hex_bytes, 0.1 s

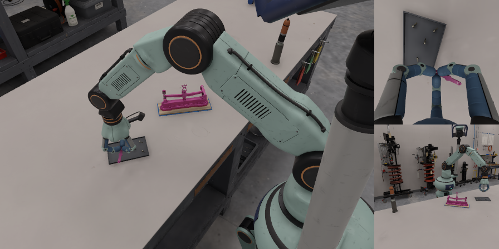R -230 766 609, 1 100 0, 0 0 -100, 6, tips 0 -11 131, 9 5 131, -10 5 131. Base. Camera 836, 0 73 69, 100 1 0

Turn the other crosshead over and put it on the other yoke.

84E6EA7D08157FD80CFFF800800800800800800800800800800800800
